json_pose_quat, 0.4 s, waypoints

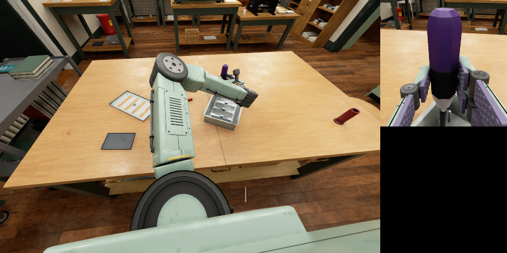R 859 -293 906, 97 9 -21, 9 -100 0, 30. Base. Head -8 54. Camera 229 -10 1334, 58 -8 -81, -14 -99 0
{"arm": {"position": [0.859, -0.293, 0.906], "rotation": [0.029, -0.778, -0.037, -0.626], "gripper": 0.030}, "base": [0.000, 0.000, 0.000], "head": [-0.138, 0.942]}

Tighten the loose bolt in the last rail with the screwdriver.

{"arm": {"position": [0.859, -0.294, 0.905], "rotation": [0.030, -0.777, -0.039, -0.627], "gripper": 0.000}}
